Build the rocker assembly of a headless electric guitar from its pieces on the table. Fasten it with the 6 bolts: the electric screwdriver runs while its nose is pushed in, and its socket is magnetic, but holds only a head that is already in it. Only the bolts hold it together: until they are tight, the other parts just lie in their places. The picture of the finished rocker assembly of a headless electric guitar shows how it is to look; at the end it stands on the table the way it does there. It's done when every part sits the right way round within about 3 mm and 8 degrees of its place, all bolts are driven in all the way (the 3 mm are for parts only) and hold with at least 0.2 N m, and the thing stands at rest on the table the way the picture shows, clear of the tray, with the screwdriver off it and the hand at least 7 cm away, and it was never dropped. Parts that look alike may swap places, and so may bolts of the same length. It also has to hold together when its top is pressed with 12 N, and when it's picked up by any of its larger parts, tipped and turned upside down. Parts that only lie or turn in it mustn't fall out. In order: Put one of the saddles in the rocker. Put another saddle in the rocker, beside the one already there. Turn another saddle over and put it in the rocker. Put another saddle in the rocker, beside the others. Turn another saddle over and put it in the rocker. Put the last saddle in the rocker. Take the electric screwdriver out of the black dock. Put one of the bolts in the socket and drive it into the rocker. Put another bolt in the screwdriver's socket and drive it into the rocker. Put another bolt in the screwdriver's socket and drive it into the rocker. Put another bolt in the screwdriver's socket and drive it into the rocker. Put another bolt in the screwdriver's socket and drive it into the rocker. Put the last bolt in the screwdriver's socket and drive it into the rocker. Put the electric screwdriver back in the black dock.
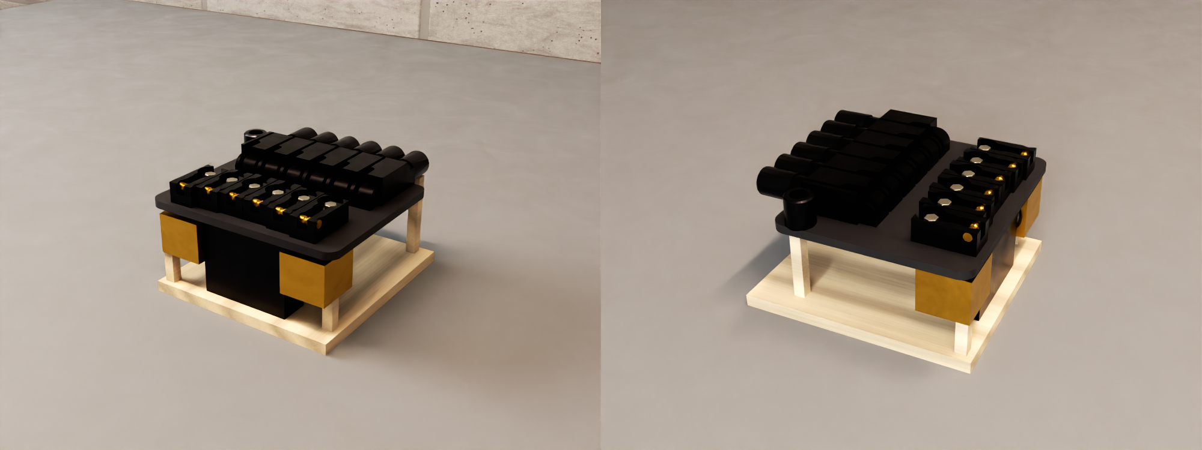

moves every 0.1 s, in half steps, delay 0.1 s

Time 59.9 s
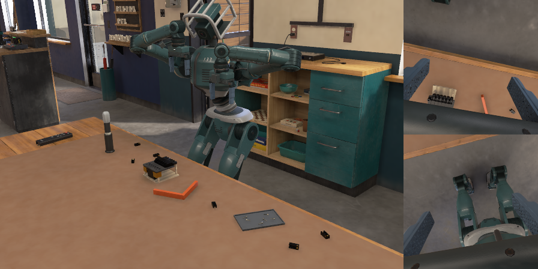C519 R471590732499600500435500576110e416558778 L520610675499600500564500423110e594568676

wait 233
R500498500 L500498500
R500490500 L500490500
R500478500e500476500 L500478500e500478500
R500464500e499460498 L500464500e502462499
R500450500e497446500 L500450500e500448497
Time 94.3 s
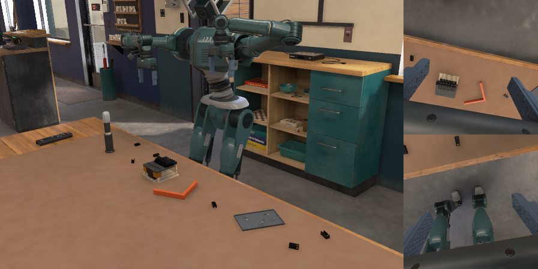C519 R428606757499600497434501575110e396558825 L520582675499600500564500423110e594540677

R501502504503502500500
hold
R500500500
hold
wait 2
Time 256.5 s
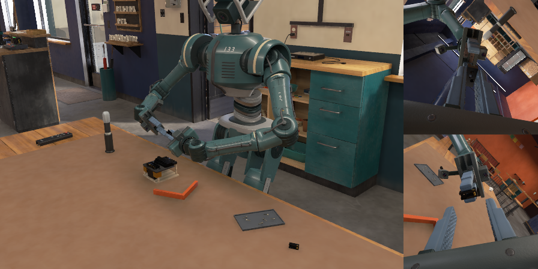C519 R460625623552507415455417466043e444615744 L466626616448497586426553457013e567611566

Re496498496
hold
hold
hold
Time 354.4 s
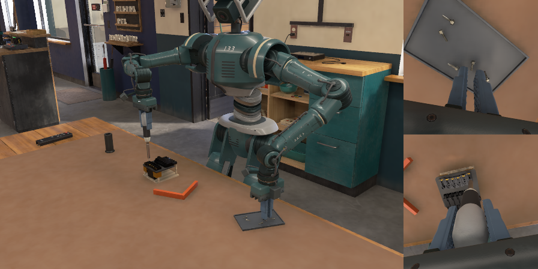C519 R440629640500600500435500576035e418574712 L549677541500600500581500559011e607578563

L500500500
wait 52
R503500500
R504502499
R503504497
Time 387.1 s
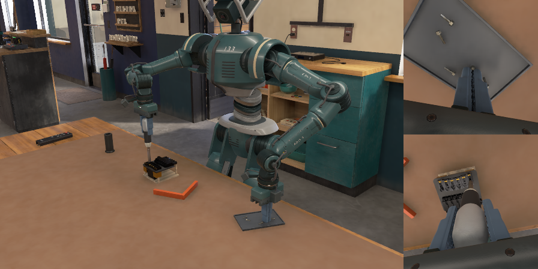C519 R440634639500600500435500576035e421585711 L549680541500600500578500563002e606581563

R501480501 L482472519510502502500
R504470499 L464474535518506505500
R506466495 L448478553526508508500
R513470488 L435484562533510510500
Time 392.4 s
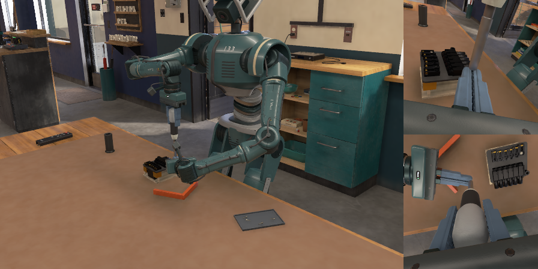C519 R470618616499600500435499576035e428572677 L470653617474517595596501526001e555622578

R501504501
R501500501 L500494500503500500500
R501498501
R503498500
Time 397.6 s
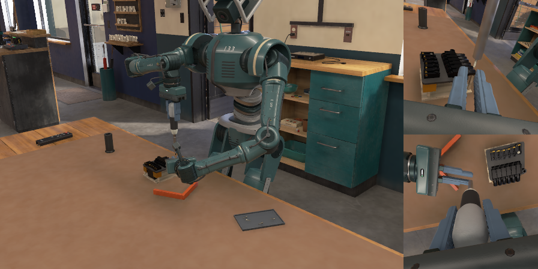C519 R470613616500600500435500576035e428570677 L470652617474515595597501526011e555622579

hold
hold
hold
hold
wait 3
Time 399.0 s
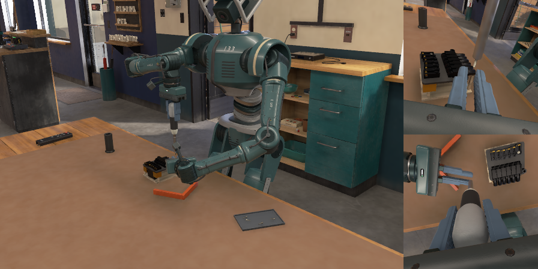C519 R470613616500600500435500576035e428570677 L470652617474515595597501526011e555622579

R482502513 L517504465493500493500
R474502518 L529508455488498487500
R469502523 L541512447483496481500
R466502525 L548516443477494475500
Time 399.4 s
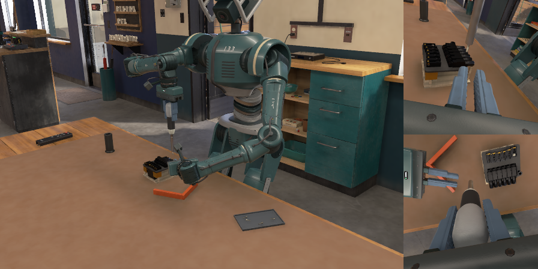C519 R467614619500600500435500576035e426571681 L473653610474521594596497527011e557620575

R466502525 L550518444475494472500
R468502524 L551518446475492472500
R470504524 L552520445473490473500
R470504524 L554518443473490473500
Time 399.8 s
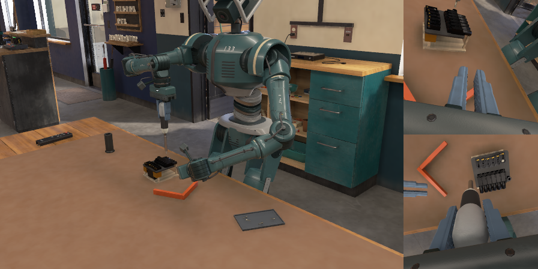C519 R460614624500600500435500576035e423571689 L483657598476542588593484533011e567613568

R468502524 L554516443473490473500e542458472
R466502525 L552518445472488474500
R466502525 L551520446473486476500
R468504524 L551518446473486476500
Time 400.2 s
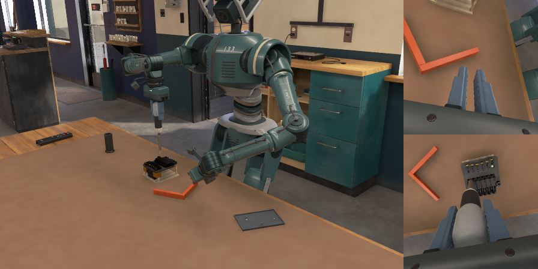C519 R453615629500600500435500576035e420572696 L495661586480563575586474545011e577605563

R466504522 L552516445473486476500
R469506520 L554516443471484477500
R475508520 L555516442470482479500
R482514516 L554516440471482480500
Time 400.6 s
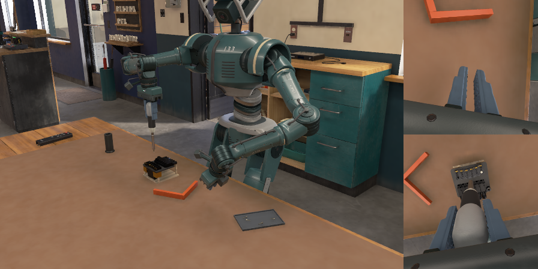C519 R446617634500600500435500576035e419573704 L506665575484580558575471560011e584598560

R487518512 L554518438471482480500
R491522505e500502508 L555518439471480483500
R496524501 L554516440470480484500
R500522500 L554514443470480484500
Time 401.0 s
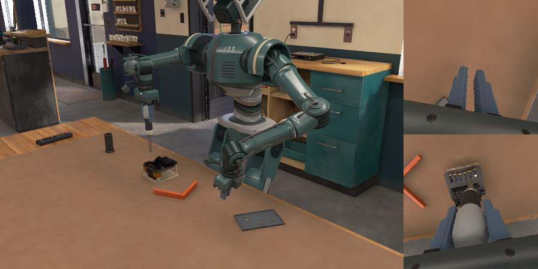C519 R443621637500600500435500576035e418574707 L517668562490592538562476575011e592592560

R503522503 L551514443470480484500
R501520501 L551514443471480486500
R501516499 L550512442471480489500
R501512499 L544514450474482492500
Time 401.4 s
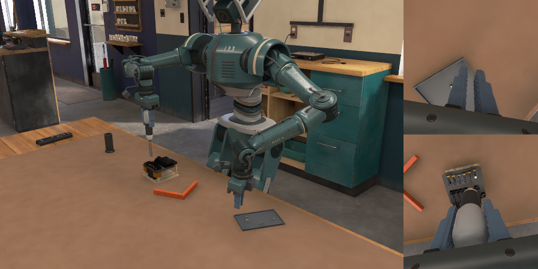C519 R443626637500600500435500576035e419576708 L528672549496599516547488587011e597587560

R501508499 L531522466481486493500
R500506500 L519524480489492497500
L508518490
R500500500 L503510497497500500500
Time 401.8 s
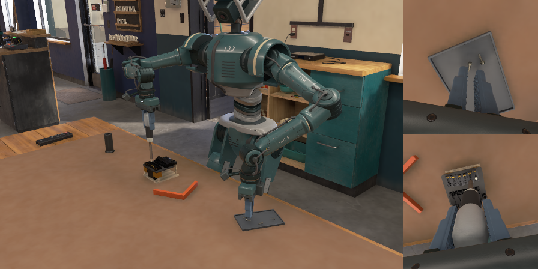C519 R443628637500600500435500576035e419577708 L535676541500600501538499593011e600586561

hold
hold
hold
hold
hold
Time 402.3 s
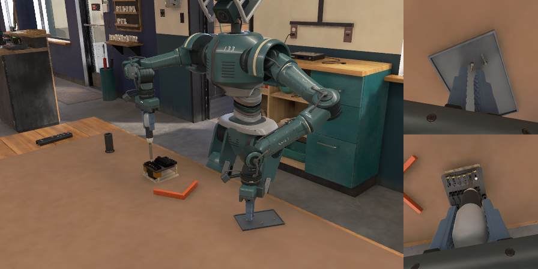C519 R443629637500600500435500576035e419577708 L535677541500600500538500593011e600586561

hold
hold
hold
hold
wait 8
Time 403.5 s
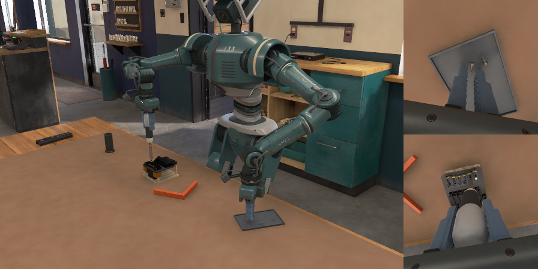C519 R443628637500600500435500576035e419577708 L535677541500600500538500593011e600586561

hold
hold
hold
hold
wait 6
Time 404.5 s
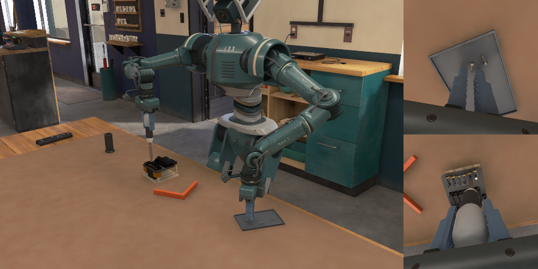C519 R443628637500600500435500576035e419577708 L535677541500600500538500593011e600586561

hold
hold
hold
hold
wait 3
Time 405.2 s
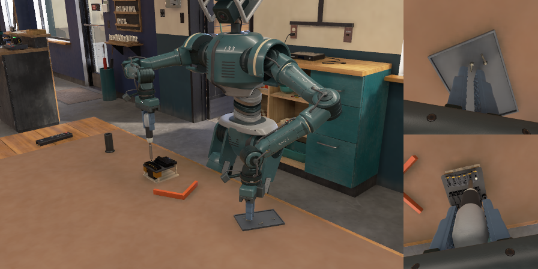C519 R443628637500600500435500576035e419577708 L535677541500600500538500593011e600586561

hold
hold
hold
hold
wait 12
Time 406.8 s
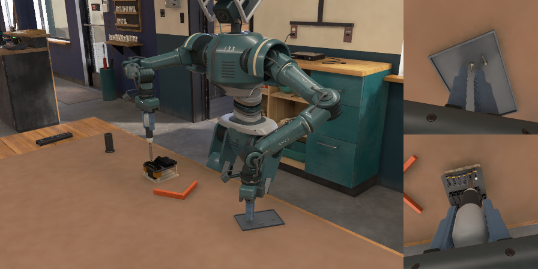C519 R443628637500600500435500576035e419577708 L535677541500600500538500593011e600586561

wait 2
R497500500
R497504500
R499506499
R500506500
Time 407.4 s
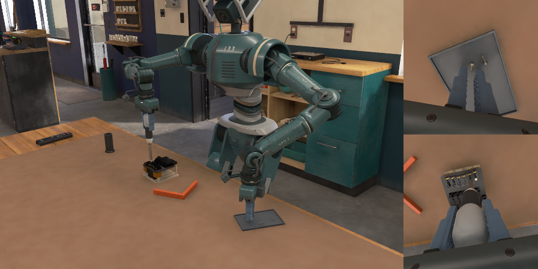C519 R442629637500600500435500576035e419577708 L535677541500600500538500593011e600586561

R500506500
R501506501
R501506501
R500498500
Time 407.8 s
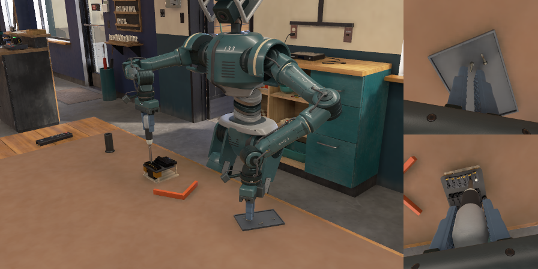C519 R443630636499600500435500576035e419578708 L535677541500600500538500593011e600586561

hold
hold
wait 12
R501498501
R501496501
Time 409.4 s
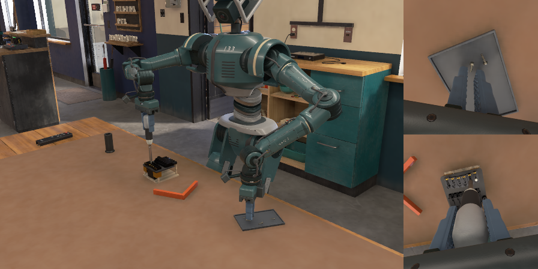C519 R442630636500600500435500576035e419578708 L535677541500600500538500593011e600586561

R500494500
R501494499
R501498499
R503504500
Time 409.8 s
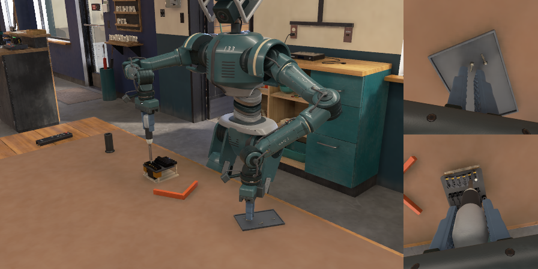C519 R443630637500600500435500576035e419578708 L535677541500600500538500593011e600586561

R500508500
R500508500
R500498500
hold
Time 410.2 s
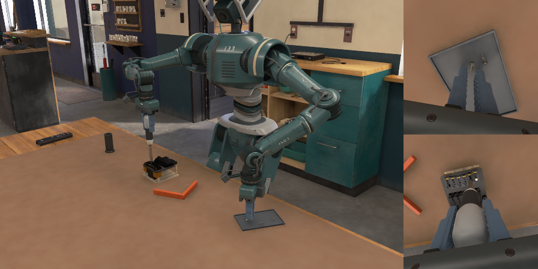C519 R443630636500600500435500576035e419578708 L535677541500600500538500593011e600586561

hold
hold
hold
hold
hold
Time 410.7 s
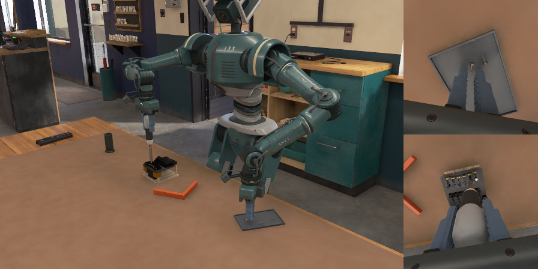C519 R443630636500600500435500576035e419578708 L535677541500600500538500593011e600586561

hold
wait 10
R500496500
hold
R500498500
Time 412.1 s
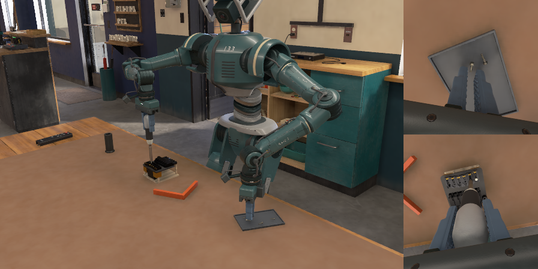C519 R443630636500600500435500576035e419578708 L535677541500600500538500593011e600586561

R500502500
R499506499
R499508499
R499508499
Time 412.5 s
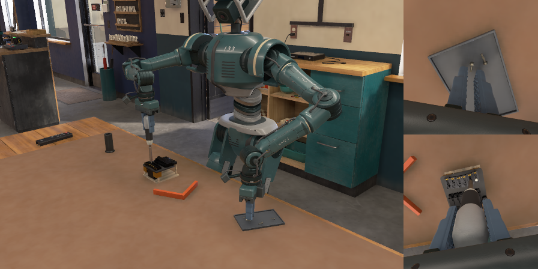C519 R443631636500600500435500576035e419579708 L535677541500600500538500593011e600586561

R499508499
R499506499
R500498500
hold
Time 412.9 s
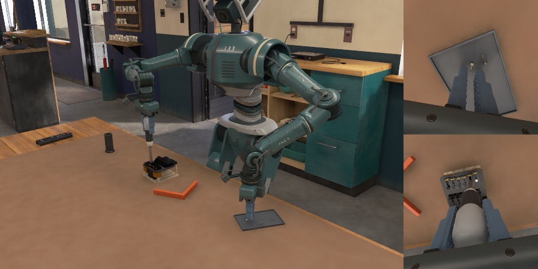C519 R443632636500600500435500576035e419579708 L535677541500600500538500593011e600586561

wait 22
R500500500
R500504500
R500508500
R500512500
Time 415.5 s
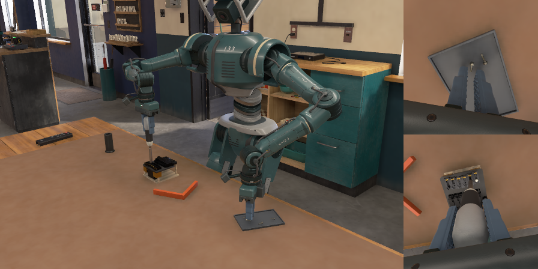C519 R443632636500600500435500576035e419579708 L535677541500600500538500593011e600586561

hold
hold
hold
hold
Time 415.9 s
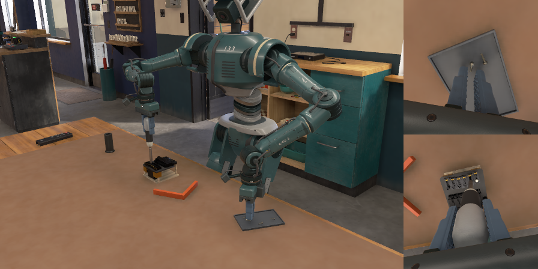C519 R443633636500600500435500576035e419580708 L535677541500600500538500593011e600586561

hold
hold
hold
Re507526502
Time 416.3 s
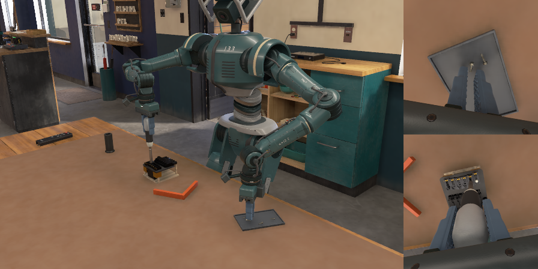C519 R443633636500600500435500576034e419580708 L535677541500600500538500593011e600586561

R500506500
R500510500 L500502500
L500506500
L500508500
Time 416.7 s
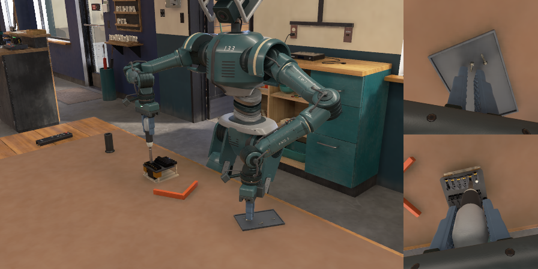C519 R442633636499600500435500576034e420583708 L535677541500600500537500593011e599586561

L500510500
R500508500 L499510499
R499510501 L499510499
L500510500
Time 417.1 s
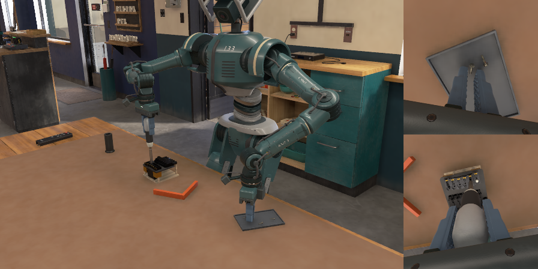C519 R443633636500600500435500576034e420583708 L535679541500600500537500593011e599587561

L500510500
L500510500
L500500500
R500510497
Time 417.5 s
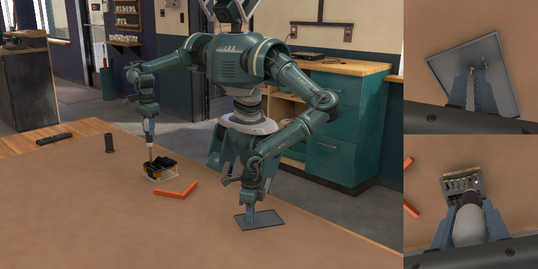C519 R443633636498600500434499575034e420583708 L535680541500600500537500593011e598588561

hold
hold
hold
hold
